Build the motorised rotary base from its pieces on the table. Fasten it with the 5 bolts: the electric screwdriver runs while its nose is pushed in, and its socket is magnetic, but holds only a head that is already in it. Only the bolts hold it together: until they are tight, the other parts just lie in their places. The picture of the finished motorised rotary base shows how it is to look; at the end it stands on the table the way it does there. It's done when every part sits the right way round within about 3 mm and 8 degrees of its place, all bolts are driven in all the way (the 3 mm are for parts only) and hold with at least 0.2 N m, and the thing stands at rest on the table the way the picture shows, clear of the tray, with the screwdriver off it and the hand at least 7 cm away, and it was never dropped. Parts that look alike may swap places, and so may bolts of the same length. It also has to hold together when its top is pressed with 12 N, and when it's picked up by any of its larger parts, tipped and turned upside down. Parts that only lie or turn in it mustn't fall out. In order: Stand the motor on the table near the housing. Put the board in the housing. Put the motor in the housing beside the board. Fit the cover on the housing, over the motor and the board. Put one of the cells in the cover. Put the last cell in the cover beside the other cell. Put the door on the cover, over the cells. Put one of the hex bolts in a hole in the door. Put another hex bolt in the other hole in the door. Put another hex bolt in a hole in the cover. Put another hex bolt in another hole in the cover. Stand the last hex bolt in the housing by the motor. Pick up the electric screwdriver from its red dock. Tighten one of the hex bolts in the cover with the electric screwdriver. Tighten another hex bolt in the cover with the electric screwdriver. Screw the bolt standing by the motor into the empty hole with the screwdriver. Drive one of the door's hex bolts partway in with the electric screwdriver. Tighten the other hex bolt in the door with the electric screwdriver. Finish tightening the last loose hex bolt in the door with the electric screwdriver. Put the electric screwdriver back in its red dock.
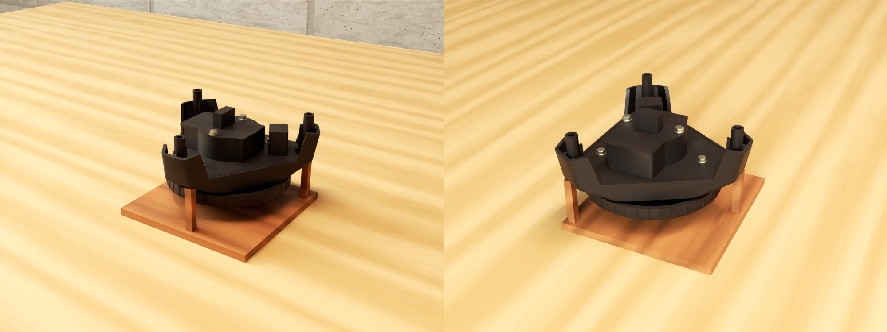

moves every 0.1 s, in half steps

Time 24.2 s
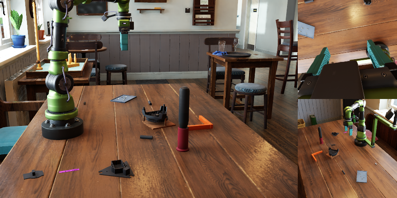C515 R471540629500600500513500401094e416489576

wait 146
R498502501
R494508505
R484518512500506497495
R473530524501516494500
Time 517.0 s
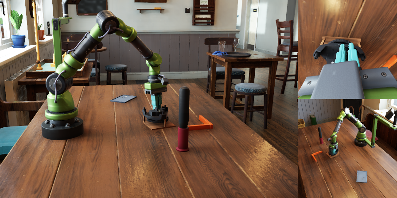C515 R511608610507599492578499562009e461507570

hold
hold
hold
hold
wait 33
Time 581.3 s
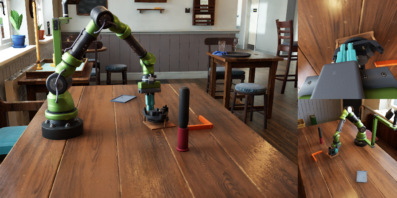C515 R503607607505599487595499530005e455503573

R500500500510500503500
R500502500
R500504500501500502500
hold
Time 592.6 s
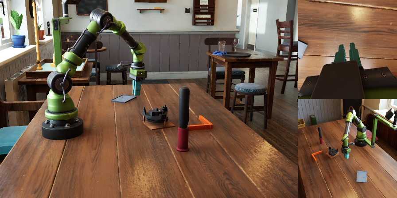C515 R483600653495600498531499405014e452505595

R462500585500590497497
R463500586500592497500
R463500586500592497500
R465500585500590497500
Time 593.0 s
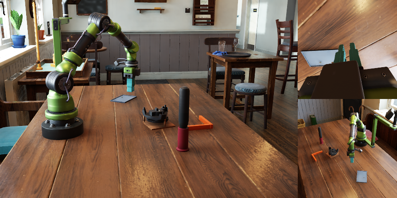C515 R474600672496600500463499407011e448508607

R465500585500590497503
R466500587500590497500
R466504587499590498500
R465508585499590498500
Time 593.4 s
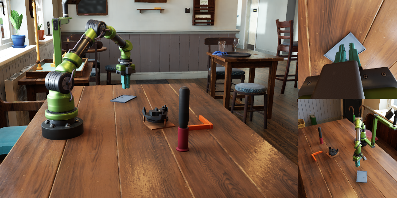C515 R467600691498600501413499451017e441516621

R465520585498588497500e486562561
R468532580499578498495e504574555
R476544561500554500500e508572544
R484546542500530500500
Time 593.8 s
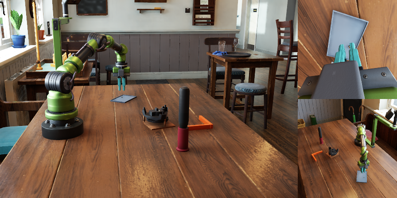C515 R460608707499600499400499499012e440531633

R493536523
R497520510
R500508503
hold
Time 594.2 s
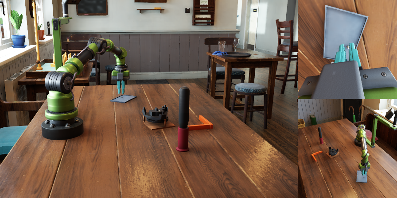C515 R460612709499600500400499502012e440536636

hold
hold
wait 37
R500504500
R501514502
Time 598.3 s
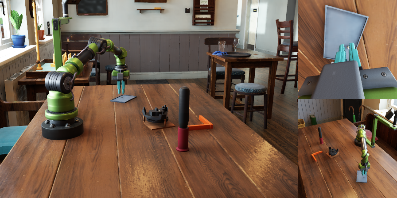C515 R460612709499600500400499501012e440536636

R501524502
R500530503
R500530503500498500500
R501522502
